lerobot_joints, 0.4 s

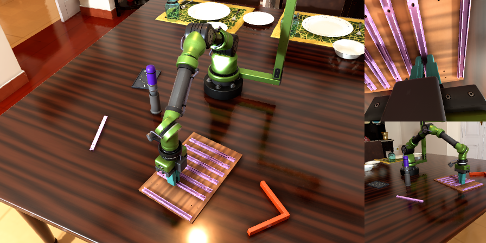R joints 1 53 6 67 -25 70 -93, 548 20 29, 1 0 -100, 98 -20 1, 10. Camera 1064 321 819, -66 -33 -68, -41 91 -4
{"j1.pos": 1.1, "j2.pos": 53.4, "j3.pos": 5.8, "j4.pos": 67.0, "j5.pos": -24.5, "j6.pos": 69.7, "j7.pos": -92.7, "grip.pos": 10}

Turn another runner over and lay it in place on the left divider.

{"j1.pos": 0.9, "j2.pos": 54.0, "j3.pos": 5.7, "j4.pos": 66.2, "j5.pos": -24.8, "j6.pos": 70.4, "j7.pos": -92.7, "grip.pos": 7}
